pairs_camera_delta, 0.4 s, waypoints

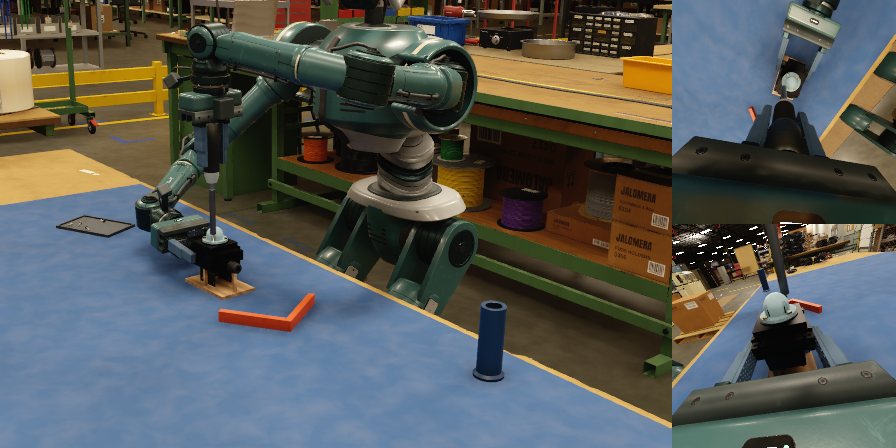R -245 53 1695, 66 36 -66, -74 18 -65, 72. L -225 -119 1601, -2 95 30, 67 -21 72, 34. Base. Camera 1377, 2 -95 -30

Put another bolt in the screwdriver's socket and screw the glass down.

R: position x=+0 y=+0 z=+0 rotation rx=+0.0 ry=+0.0 rz=+0.0 grip=-10 | L: position x=+0 y=-1 z=+0 rotation rx=+0.1 ry=+0.0 rz=-0.1 grip=-34 | base forward=+0 left=+0 turn_left=+0.0
